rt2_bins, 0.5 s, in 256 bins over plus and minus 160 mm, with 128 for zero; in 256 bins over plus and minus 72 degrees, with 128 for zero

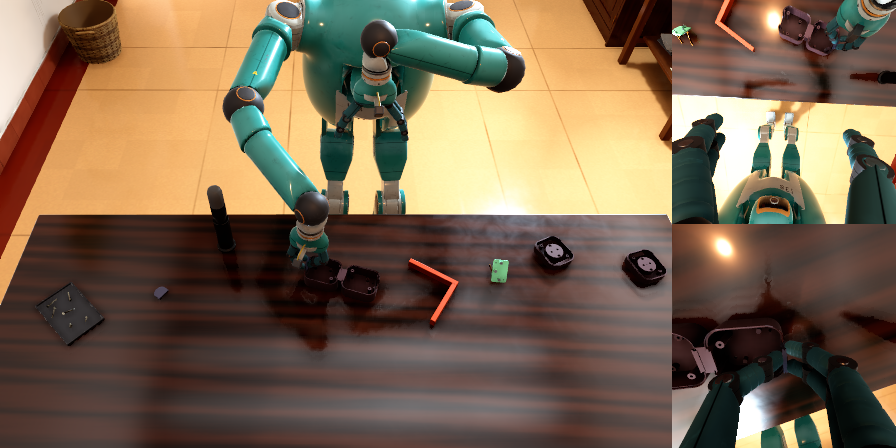R 604 -170 813, -13 -8 -99, -29 -95 11, 0, tips 0 -8 144, 12 9 146, -12 9 146. L 439 -21 1084, 0 0 -100, 0 -100 0, 126, tips 0 75 145, 12 -74 147, -12 -74 147. Base. Camera 1407 -114 1935, -64 1 -77, 1 100 1

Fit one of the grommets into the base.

0 128 128 125 128 128 128 255 128 128 128 128 128 128 128 128 128 128 128 128 128 128 128 0 128 128 128 128 128 128 128 128 128 128 128 128
